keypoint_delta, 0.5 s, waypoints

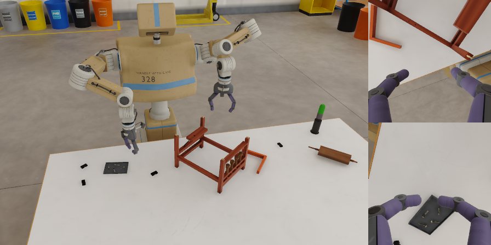R -257 945 1132, 0 100 0, 59 0 -80, 24, tips 0 -21 130, 0 20 131. L 188 758 1233, -1 100 0, -99 -1 16, 72, tips 0 44 146, 0 -44 147. Base. Camera 1006, 0 56 83, 100 -1 0

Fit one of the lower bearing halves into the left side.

R499500500498501503503501496t500500500i500500500 L499500500496500500505500499t500499500i500500500 B534545499
